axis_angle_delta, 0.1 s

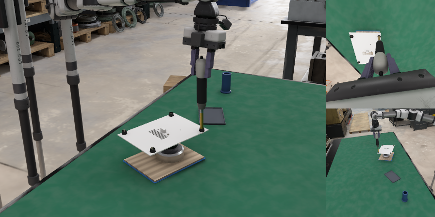R 902 -207 292, -1 -14 -99, 99 -15 1, 34. Base. Camera 1331 -1240 670, -43 81 -40, 88 47 -1

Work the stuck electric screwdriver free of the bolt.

position: 0.5 -0.1 0.0; rotation: -0.18 0.87 -0.46 3.5; gripper: 0.0
base: 0.0 0.0 0.0
